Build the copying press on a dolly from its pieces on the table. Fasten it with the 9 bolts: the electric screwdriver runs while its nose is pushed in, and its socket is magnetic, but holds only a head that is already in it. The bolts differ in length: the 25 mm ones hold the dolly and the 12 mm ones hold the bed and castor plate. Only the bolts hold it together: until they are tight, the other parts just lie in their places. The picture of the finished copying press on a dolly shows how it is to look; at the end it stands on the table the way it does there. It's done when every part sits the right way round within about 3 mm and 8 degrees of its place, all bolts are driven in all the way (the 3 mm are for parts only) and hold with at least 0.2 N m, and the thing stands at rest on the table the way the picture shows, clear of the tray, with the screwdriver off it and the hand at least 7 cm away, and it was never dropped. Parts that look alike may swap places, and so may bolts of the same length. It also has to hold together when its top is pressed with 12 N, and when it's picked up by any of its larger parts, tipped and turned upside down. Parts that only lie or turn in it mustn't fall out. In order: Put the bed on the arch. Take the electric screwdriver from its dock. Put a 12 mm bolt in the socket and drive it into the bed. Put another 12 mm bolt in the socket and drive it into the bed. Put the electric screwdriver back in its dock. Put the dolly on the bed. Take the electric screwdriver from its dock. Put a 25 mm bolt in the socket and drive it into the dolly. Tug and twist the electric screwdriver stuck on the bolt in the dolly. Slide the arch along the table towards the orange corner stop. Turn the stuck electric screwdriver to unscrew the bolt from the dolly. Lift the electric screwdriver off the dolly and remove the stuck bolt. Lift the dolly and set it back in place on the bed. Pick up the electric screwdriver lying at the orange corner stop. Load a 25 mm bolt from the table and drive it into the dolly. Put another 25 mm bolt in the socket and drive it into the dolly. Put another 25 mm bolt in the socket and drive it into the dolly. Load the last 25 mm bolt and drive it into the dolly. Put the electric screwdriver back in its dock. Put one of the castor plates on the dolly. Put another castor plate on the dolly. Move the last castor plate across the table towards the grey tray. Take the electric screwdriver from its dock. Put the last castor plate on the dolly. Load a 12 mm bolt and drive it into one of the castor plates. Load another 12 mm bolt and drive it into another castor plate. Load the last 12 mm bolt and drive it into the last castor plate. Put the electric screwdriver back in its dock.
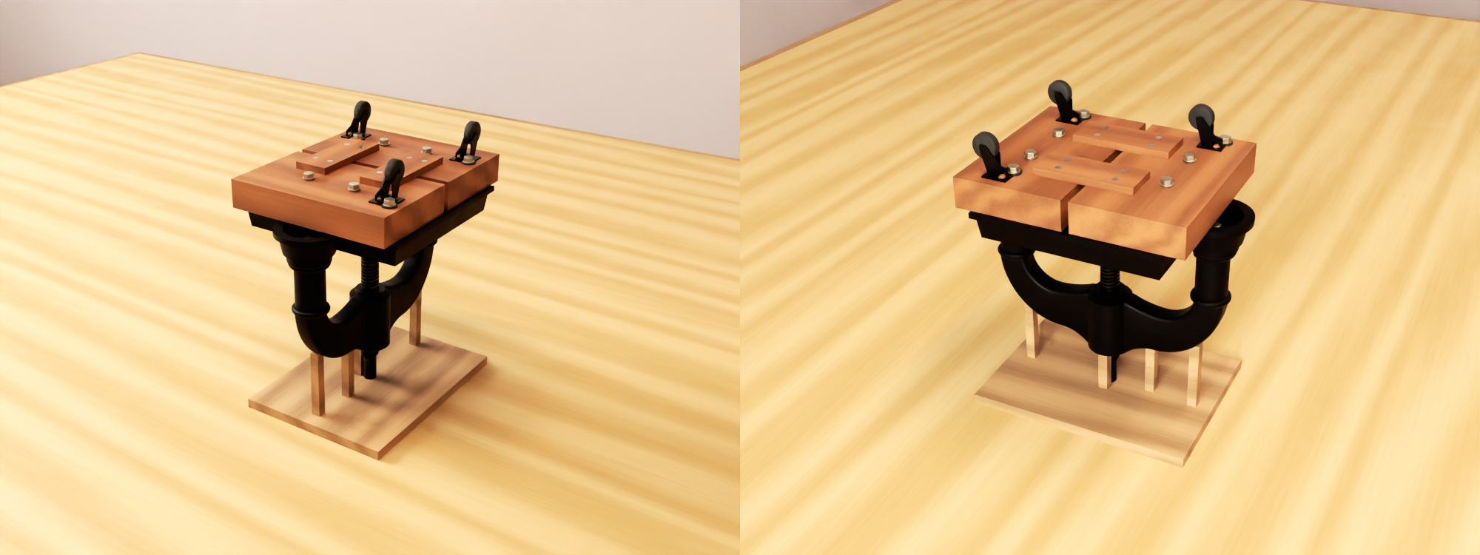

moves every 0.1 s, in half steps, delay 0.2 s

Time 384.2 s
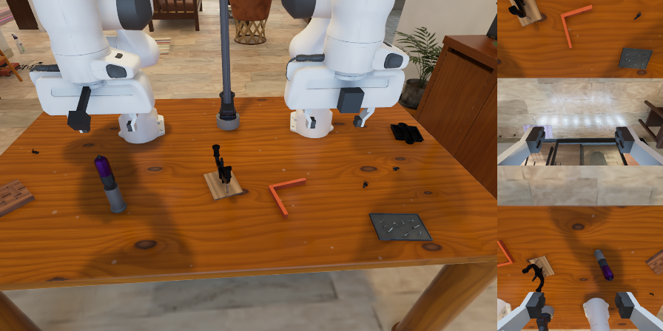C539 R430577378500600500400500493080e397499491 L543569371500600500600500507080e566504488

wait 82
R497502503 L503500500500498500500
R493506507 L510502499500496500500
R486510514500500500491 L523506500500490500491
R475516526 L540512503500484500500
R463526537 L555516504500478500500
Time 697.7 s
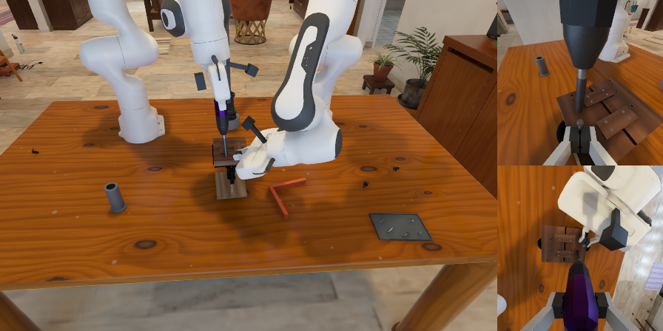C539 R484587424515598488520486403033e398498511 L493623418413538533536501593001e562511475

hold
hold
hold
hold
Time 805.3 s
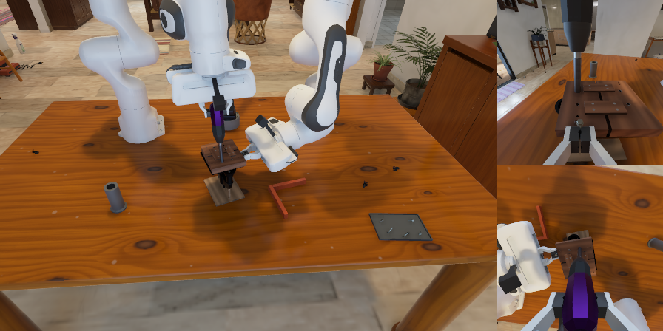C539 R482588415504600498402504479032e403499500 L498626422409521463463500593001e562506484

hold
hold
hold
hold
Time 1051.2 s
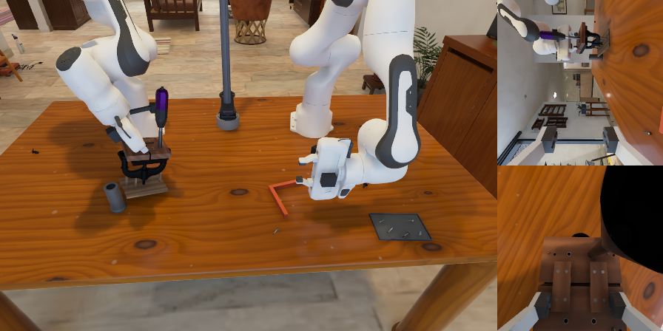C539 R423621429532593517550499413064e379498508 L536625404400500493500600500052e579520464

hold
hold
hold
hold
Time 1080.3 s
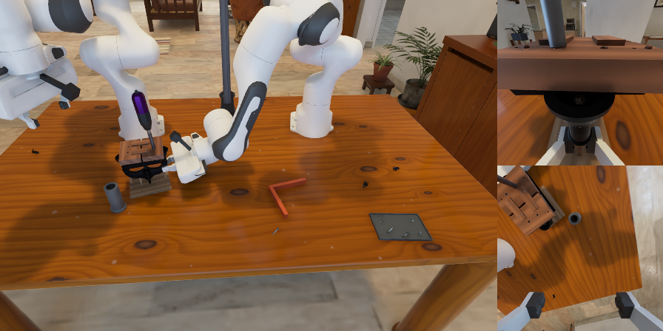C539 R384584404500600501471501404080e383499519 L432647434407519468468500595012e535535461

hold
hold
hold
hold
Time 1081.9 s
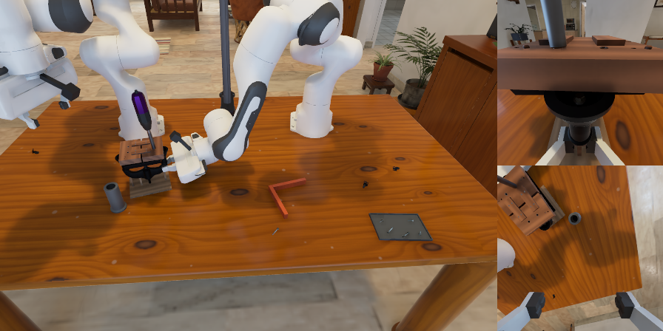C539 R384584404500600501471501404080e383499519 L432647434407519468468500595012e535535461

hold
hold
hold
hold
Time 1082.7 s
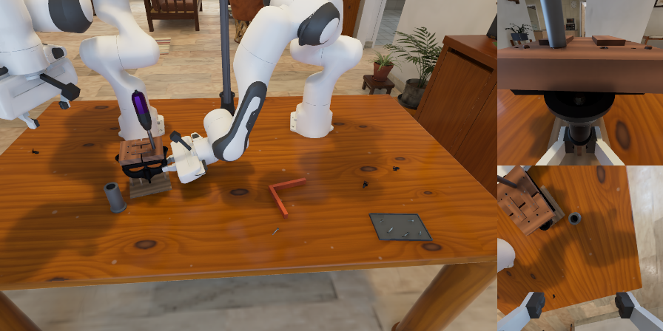C539 R384584404500600501471501404080e383499519 L432647434407519468468500595012e535535461

hold
hold
hold
L504500501
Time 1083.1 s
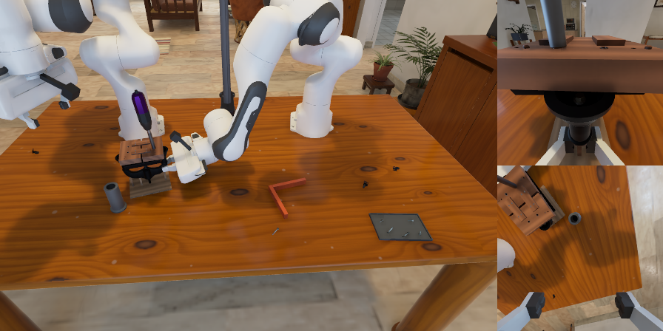C539 R384584404500600501471501404080e383499519 L432647434407519468468500595012e535535461

hold
hold
hold
hold
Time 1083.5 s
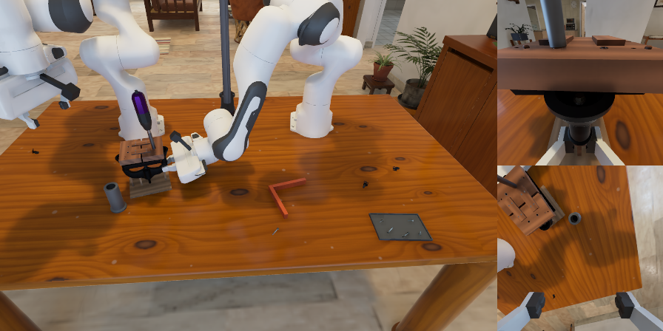C539 R384584404500600501471501404080e383499519 L432647434407519468468500595012e535535461

hold
hold
hold
hold
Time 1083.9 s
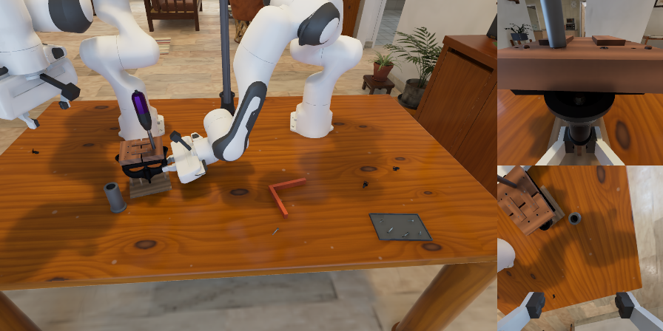C539 R384584404500600501471501404080e383499519 L432647434407519468468500595012e535535461

hold
hold
hold
hold
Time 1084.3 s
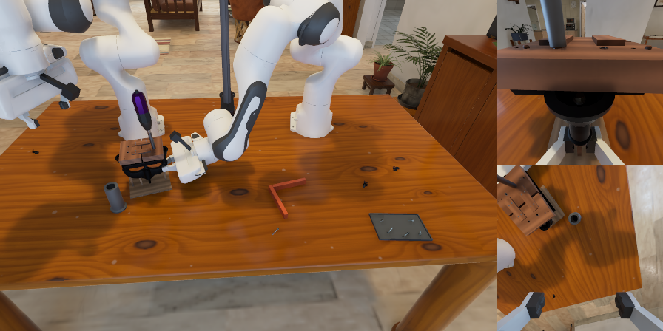C539 R384584404500600501471501404080e383499519 L432647434407519468468500595012e535535461

hold
hold
hold
hold
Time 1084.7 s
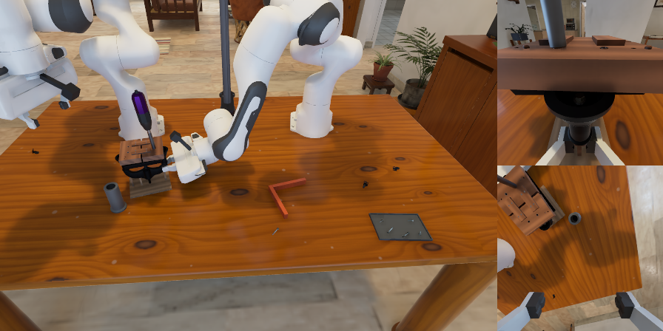C539 R384584404500600501471501404080e383499519 L432647434407519468468500595012e535535461

hold
hold
hold
hold
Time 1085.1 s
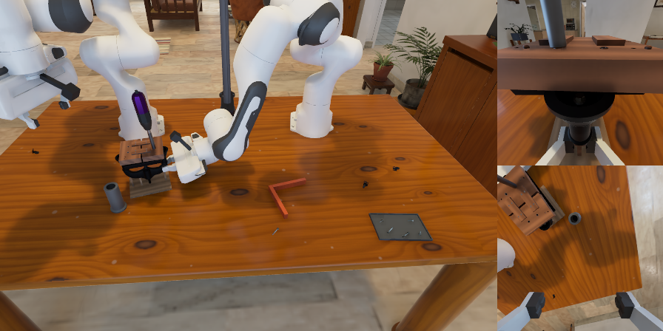C539 R384584404500600501471501404080e383499519 L432647434407519468468500595012e535535461

hold
hold
hold
hold
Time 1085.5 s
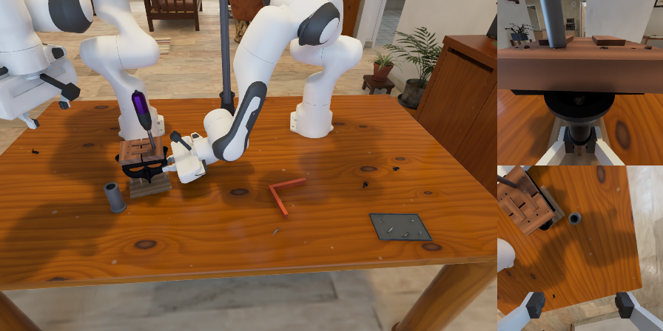C539 R384584404500600501471501404080e383499519 L432647434407519468468500595012e535535461

hold
hold
hold
L504500501499500499490
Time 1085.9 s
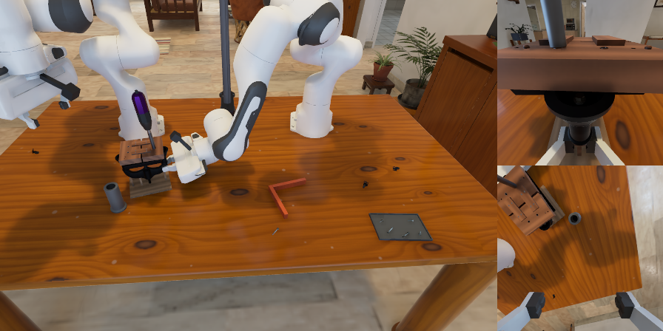C539 R384584404500600501471501404080e383499519 L432647434407519468468500595012e535535461

hold
hold
L504500501499502499500
L504500501499504499500
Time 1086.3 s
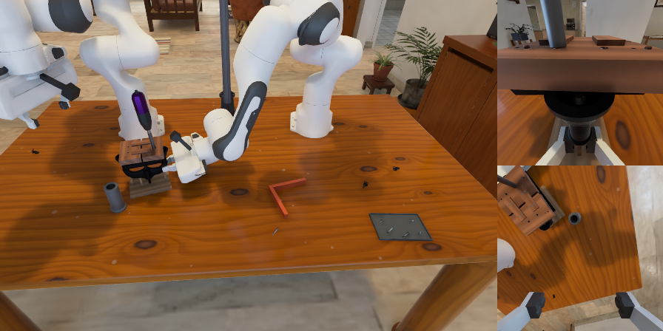C539 R384584404500600501471501404080e383499519 L432647434407519468467500595012e535535461

L506500500499506499500
L507500499500508500500
L510500496500512500500
L511500494499514499500
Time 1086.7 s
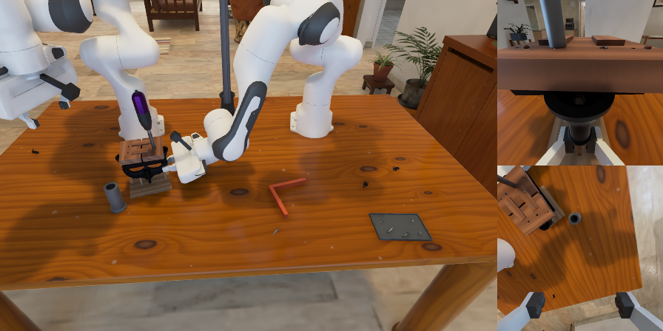C539 R384584404500600501471501404080e383499519 L432647435407519469469500595012e535535461

L513500490499514499500
L513500490499516499500
L514500491499520499500
L515500490499520499500
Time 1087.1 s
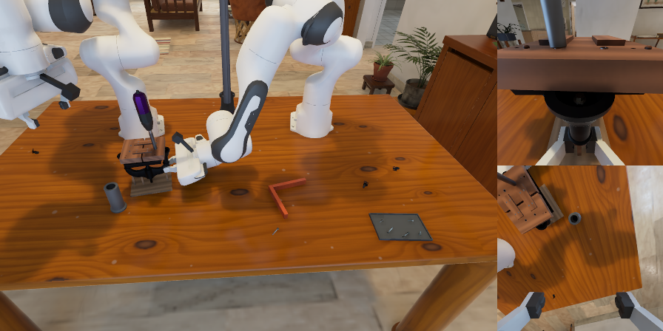C539 R384584404500600501471501404080e383499519 L434647434404519480480500598012e537535460

L517500489499520499500
L518500487500520500500
L520500489500520500500
L521500487499518499500
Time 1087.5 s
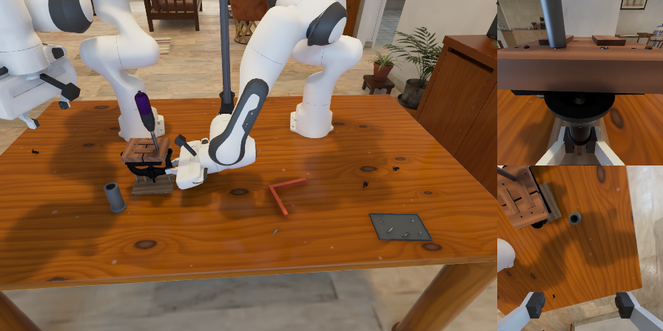C539 R384584404500600501471501404080e383499519 L436647432402519495495500600012e539536458

L521500481497516500500
L523500483500516500500
L524502484500516500500
L527502484499514499500
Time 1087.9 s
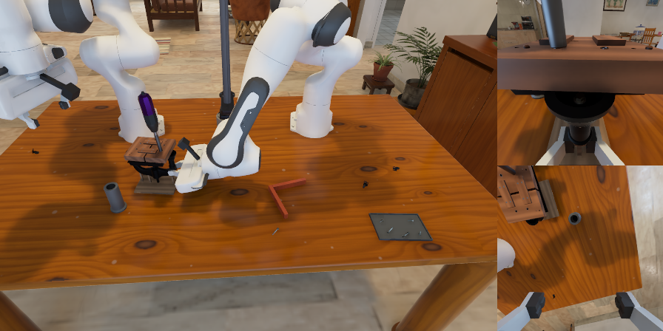C539 R384584404500600501471501404080e383499519 L439647430402519507508500600012e541536457

L528502483499510499500
L530502481499510499500
L531500480499508499500
L532500481499506499500
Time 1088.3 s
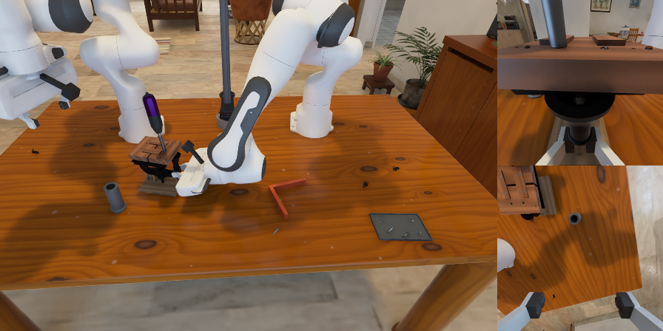C539 R384584404500600501471501404080e383499519 L444647428404519520520500598012e543537456

L530500481500506500500
L528500483500506500500
L528500483500504500500
L530498484499502499500
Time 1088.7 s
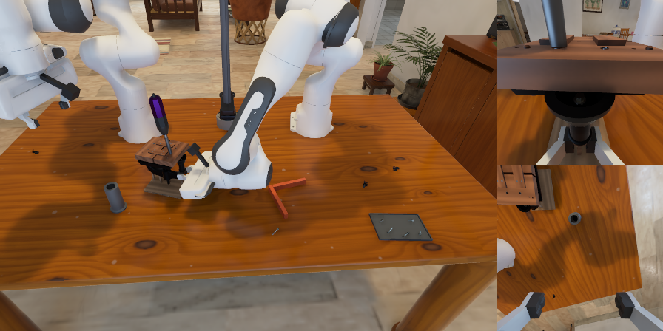C539 R384584404500600501471501404080e383499519 L448647426405519525526500597012e544537455

L531498483499502499500
L530500481
L527500481500502500500
L527500481
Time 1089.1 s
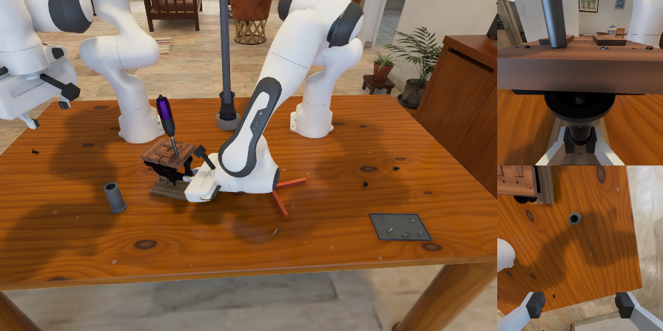C539 R384584404500600501471501404080e383499519 L454647424406520528529500596012e547536454

L531500480
L531500480500498500500
L531500483
L528500483
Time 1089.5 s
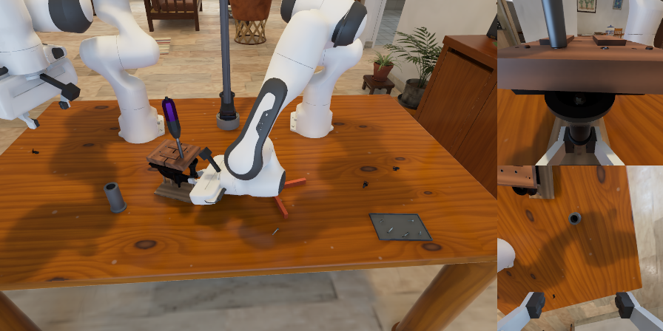C539 R384584404500600501471501404080e383499519 L458647421406519530530500595012e549536454

L531500483
L534500483
L534500483
L531500483499496499500
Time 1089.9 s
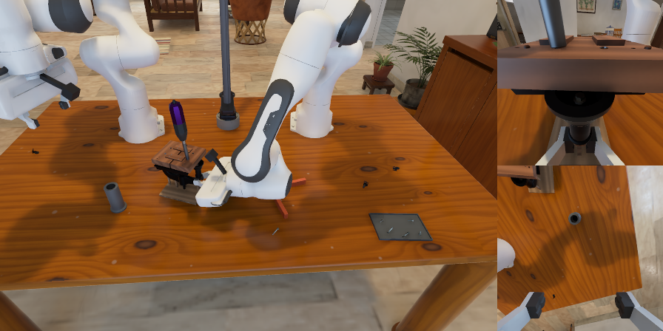C539 R384584404500600501471501404080e383499519 L463647419407519530531500595012e551536453

L531500483
L531500483500496500500
L532498484500494500500
L532498484499494499500
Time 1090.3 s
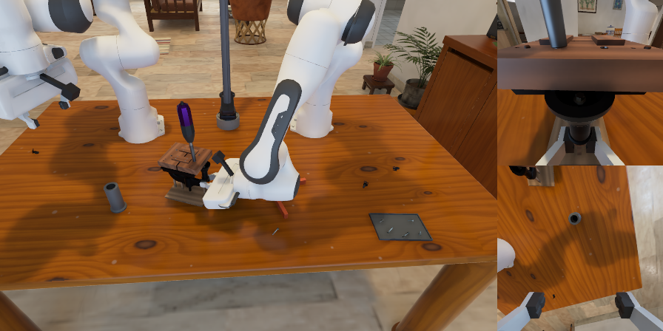C539 R384584404500600501471501404080e383499519 L467647417406519529530500596012e553535453

L534498486499494499500
L531498486500492500500
L532498487500492500500
L532496490500492500500
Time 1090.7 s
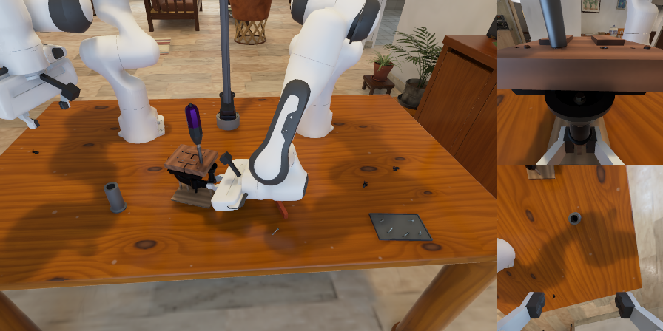C539 R384584404501600501471501404080e383499519 L473647416405519526526500596012e555534453

L532498490500490500500
L531498491500490500500
L532498493500488500500
L532498493500486500500e507486510
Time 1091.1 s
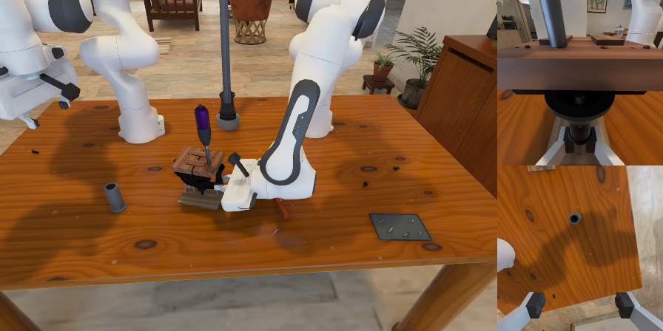C539 R384584404501600501471501404080e383499519 L478647414404519520520500598012e558533453

L530498496499486499500
L530498498499486499500
L528498500500484500500
L525498500500484500500
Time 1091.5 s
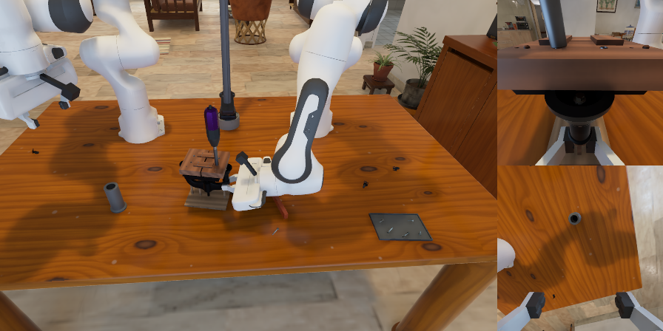C539 R384584404501600501471501404080e383499519 L484647414402520510510500600012e560530455

L523498500500484500500
L521498501500486500500
L518498501499488499500
L513498501500490500500
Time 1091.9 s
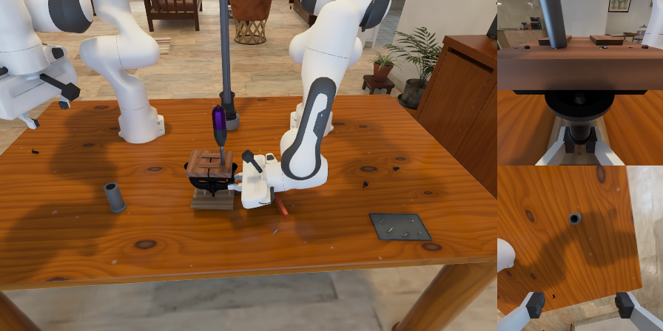C539 R384584404501600501471501404080e383499519 L488647415402519499499500600012e562528457

L511498500
L511498500499496501500
L508498500499496501500
hold
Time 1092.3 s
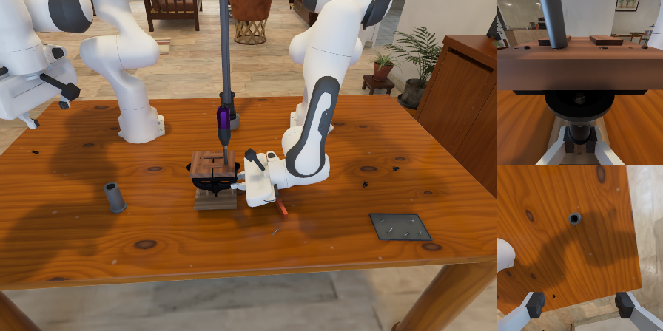C539 R384584404500600501471501404080e383499519 L489647416402519495495500600012e562527457

hold
hold
hold
hold
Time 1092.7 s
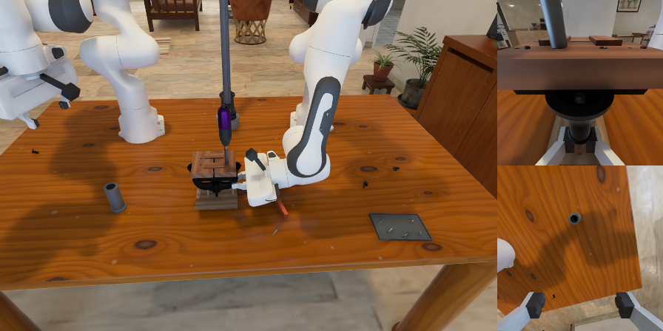C539 R384584404500600501471501404080e383499519 L490647416402519494494500600012e562527457

hold
hold
hold
hold
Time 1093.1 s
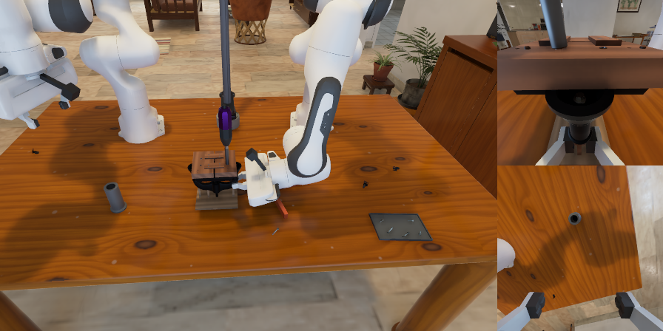C539 R384584404500600501471501404080e383499519 L490647416402519494494500600012e563527457

hold
hold
hold
hold
